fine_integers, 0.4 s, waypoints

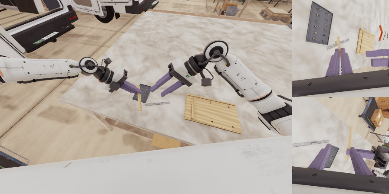R 425 -99 181, 3 63 -78, 4 78 63, 60. L 473 1 130, 0 -71 -71, 0 -71 71, 6. Base. Camera 141 -7 558, 56 -6 -82, -11 -99 0
42488,-9934,18094,693,29488,10453,5955,47268,60,13023,23584,-9,-31,579,0,0,0

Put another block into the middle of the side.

42686,-6654,19184,14,28985,12013,5955,47295,51,13017,23576,-4,-31,0,3,11,2
